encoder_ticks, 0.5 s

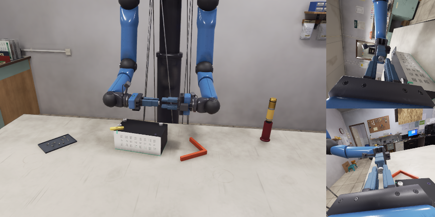R joints 3 4 76 89 -93 80, 450 -11 186, 1 100 -1, 100 -1 -1, 17. L joints 6 5 74 89 -96 -11, 450 29 185, 0 -100 1, 0 -1 -100, 24. Torso joints 735. Base. Camera 1505 137 609, -91 -10 -39, -11 99 1
2083,2096,2909,3066,990,2959,17,2114,2101,2894,3061,961,1922,24,735,0,0,2048

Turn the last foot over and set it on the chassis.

2083,2096,2908,3066,990,2958,12,2092,2105,2884,3064,983,1917,24,735,0,0,2048
